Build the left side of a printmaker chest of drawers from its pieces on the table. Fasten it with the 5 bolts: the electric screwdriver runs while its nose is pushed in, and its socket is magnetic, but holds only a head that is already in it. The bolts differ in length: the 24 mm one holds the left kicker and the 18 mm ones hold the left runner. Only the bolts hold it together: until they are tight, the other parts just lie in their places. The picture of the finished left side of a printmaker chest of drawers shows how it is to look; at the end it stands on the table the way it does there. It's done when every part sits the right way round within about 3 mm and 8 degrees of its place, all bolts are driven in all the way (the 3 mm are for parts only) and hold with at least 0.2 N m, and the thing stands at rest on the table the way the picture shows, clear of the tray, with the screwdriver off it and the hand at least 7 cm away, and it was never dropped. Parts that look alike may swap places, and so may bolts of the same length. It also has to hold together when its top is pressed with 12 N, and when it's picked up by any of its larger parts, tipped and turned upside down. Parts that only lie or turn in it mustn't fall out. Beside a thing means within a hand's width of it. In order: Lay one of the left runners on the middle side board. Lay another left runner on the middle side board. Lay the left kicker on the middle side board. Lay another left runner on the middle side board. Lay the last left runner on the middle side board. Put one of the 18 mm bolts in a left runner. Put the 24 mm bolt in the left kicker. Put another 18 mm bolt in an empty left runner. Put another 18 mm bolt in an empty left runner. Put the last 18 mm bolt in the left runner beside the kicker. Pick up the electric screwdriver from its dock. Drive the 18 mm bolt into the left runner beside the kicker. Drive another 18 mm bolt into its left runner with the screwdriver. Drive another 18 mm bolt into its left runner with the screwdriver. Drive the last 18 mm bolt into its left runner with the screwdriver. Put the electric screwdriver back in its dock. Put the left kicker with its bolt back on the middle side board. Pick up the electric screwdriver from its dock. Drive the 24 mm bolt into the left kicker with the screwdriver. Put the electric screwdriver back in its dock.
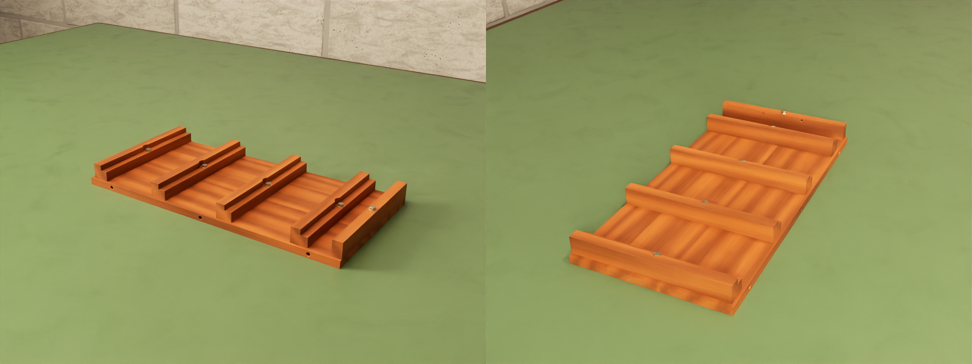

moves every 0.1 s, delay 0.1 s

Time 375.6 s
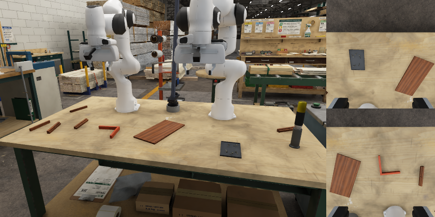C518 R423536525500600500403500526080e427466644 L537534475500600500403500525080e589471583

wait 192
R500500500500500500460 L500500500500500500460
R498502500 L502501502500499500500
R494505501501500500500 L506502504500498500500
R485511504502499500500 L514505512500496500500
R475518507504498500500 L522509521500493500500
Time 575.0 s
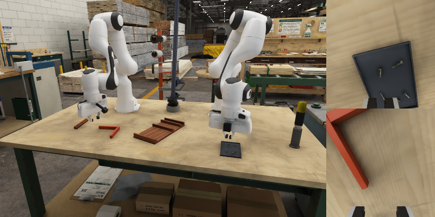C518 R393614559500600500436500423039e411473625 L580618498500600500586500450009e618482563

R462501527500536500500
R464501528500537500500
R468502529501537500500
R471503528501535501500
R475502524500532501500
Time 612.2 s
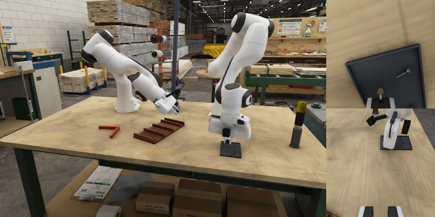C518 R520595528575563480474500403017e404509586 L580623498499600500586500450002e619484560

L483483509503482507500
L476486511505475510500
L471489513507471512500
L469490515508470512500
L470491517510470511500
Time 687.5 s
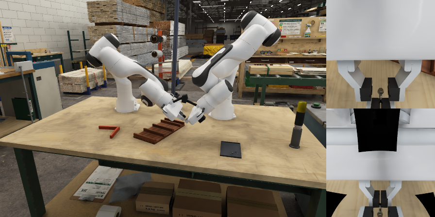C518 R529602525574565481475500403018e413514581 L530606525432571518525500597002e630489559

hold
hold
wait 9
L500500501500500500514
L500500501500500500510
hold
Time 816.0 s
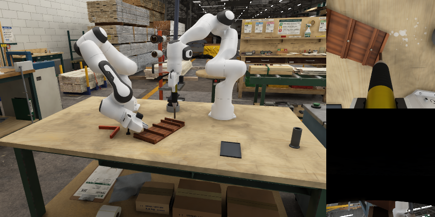C518 R477623548585551513484501599000e392502596 L518577581501600502525498597035e601479652

hold
L500503499
hold
L500504499
hold
hold
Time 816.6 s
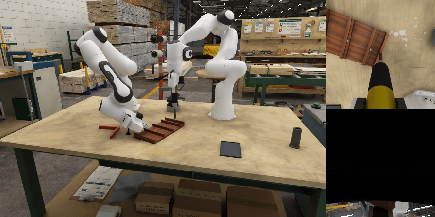C518 R477623548585551513484501599000e392502596 L518577582502600502525498597035e600478652

L499504499
hold
hold
hold
hold
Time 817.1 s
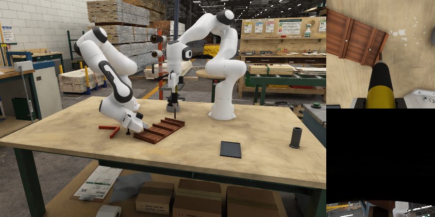C518 R477623548585551513484501599000e392502596 L518578582502600503525496597035e600478651

hold
hold
L500504499
hold
hold
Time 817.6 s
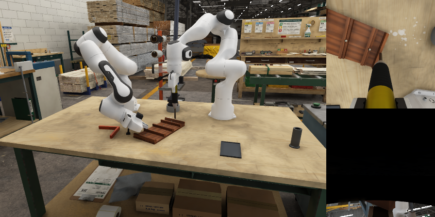C518 R477623548585551513484501599000e392502596 L518578582502600503525496597035e600478651

L499503498
hold
hold
hold
L499504499
hold
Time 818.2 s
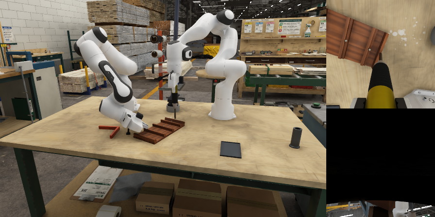C518 R477623548585551513484501599000e392502596 L518578582502600504525496597035e600478651

hold
hold
hold
hold
hold
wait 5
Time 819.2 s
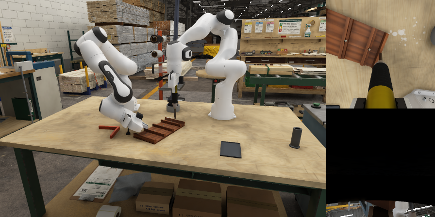C518 R477623548585551513484501599000e392502596 L518578582503600504525496597035e600478651

hold
hold
hold
hold
hold
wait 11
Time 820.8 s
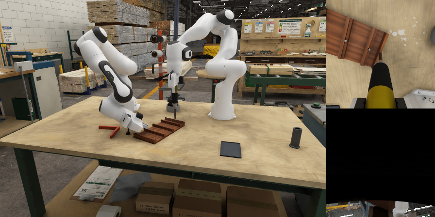C518 R477623548585551513484501599000e392502596 L518578582503600504525496597035e600478651

hold
L500504498
hold
hold
L499504499
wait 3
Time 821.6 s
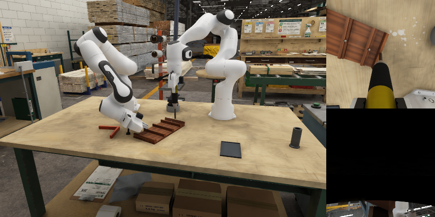C518 R477623548585551513484501599000e392502596 L518578582502600504525496597035e600478651

hold
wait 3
Le541463405
L499503498
hold
R500505501
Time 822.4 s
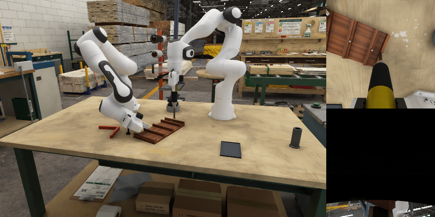C518 R477623548585551513484501599000e392502596 L518577581499600500525501597035e611469630

hold
hold
R500505501
L500499500
hold
